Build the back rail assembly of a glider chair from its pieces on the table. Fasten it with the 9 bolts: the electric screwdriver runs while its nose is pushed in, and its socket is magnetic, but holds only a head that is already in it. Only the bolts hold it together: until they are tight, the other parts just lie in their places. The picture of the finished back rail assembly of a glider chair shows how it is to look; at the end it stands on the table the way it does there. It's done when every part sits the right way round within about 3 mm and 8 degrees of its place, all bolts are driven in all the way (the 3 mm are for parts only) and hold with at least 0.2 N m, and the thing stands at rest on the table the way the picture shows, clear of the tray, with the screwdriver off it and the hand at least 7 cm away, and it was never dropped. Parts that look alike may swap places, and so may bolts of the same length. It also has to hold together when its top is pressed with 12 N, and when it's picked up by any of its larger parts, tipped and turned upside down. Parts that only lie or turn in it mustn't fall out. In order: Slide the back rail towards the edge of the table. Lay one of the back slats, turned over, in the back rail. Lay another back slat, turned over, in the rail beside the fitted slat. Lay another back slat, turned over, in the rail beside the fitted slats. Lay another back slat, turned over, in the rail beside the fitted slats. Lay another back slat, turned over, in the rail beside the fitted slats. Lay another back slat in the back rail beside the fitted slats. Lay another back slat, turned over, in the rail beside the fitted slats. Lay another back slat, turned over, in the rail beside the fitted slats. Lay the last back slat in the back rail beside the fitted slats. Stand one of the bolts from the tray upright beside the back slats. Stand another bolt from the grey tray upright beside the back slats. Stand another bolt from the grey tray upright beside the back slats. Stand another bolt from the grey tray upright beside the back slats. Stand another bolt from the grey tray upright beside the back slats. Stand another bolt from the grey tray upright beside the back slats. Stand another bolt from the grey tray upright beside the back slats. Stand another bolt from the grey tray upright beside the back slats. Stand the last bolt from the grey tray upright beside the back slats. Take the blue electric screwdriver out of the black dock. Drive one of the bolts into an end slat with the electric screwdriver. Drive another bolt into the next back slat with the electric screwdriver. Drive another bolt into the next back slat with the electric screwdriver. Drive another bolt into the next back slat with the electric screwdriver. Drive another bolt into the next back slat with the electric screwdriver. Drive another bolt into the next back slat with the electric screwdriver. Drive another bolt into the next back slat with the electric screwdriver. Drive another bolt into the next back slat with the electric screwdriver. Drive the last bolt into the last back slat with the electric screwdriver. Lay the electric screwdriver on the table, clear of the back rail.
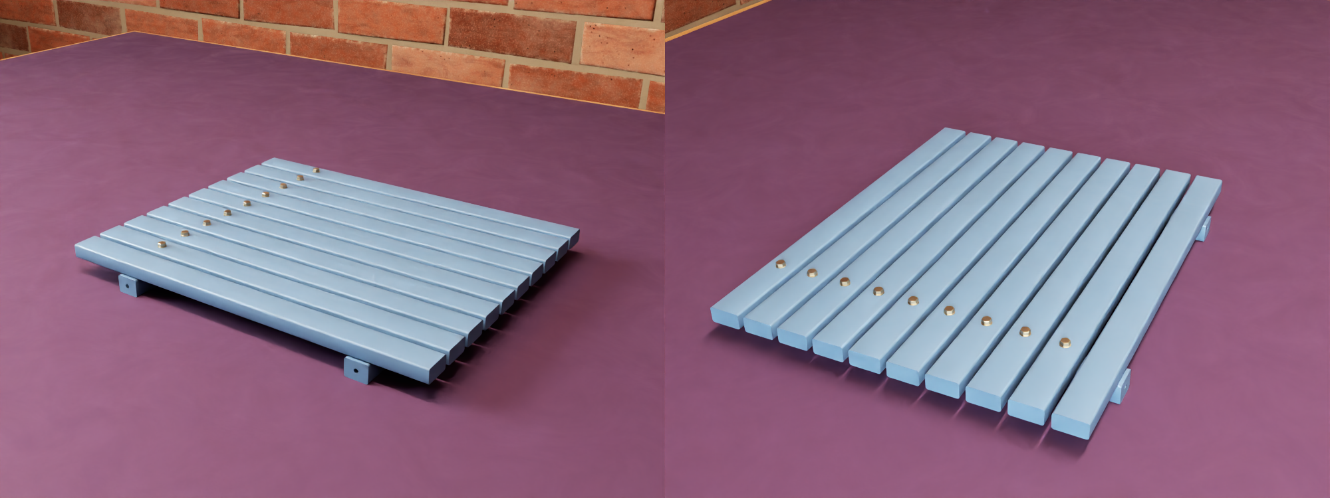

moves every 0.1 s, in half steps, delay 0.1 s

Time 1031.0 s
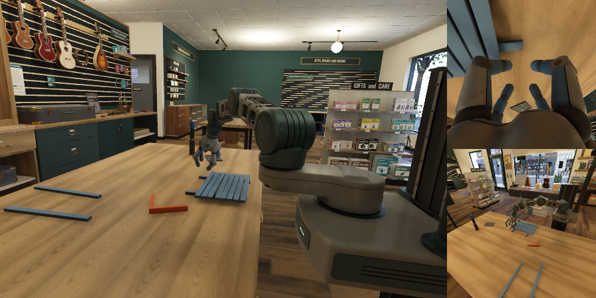C512 R480581542479593531447462576056t500462658i537500658m500537658r462500657e518502457

R499510498
R499512498
R500512500
R500510500
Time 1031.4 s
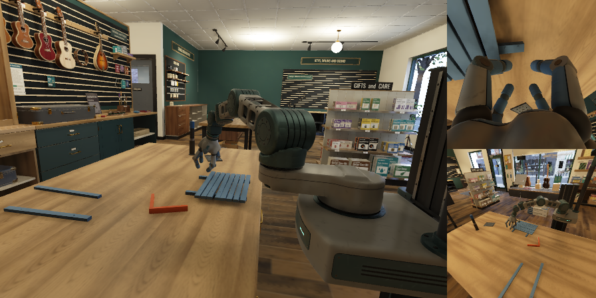C512 R480583542479593531447462576056t500462658i537500658m500537658r462500657e518503457

R502508499
R502508499
hold
R500502500
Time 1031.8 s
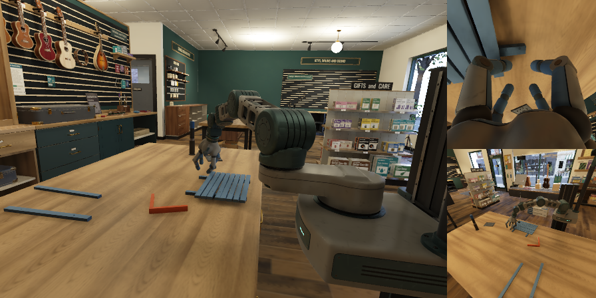C512 R480585542479593531447462576056t500462658i537500658m500537658r462500657e518504457

hold
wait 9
R502500499
R504500498
R504500498
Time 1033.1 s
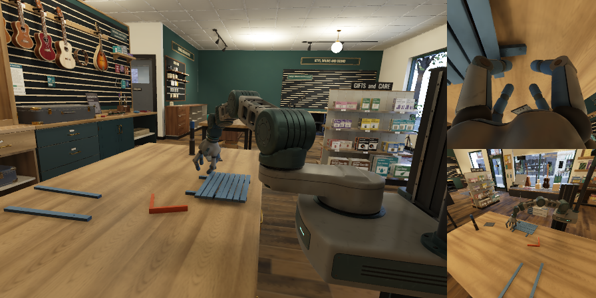C512 R481585542479593531447462576056t500462658i537500658m500537658r462500657e518503457

R504500500
hold
hold
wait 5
R497496499
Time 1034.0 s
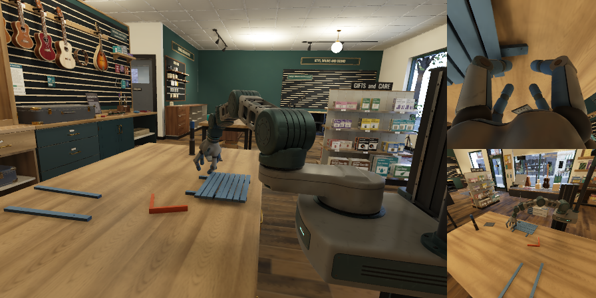C512 R481585542479593531447462576056t500462658i537500658m500537658r462500657e518503457

R497492499
R497484499
R498482501
R501484502
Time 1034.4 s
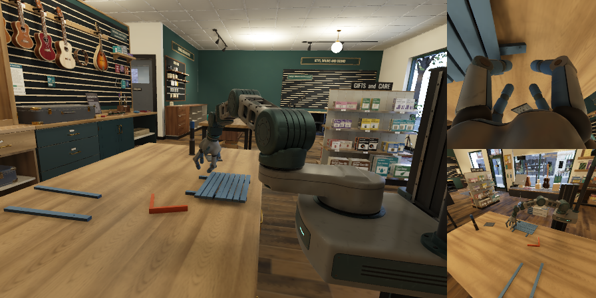C512 R481582542479593531447462576056t500462658i537500658m500537658r462500657e518502456

R501488502
hold
hold
hold
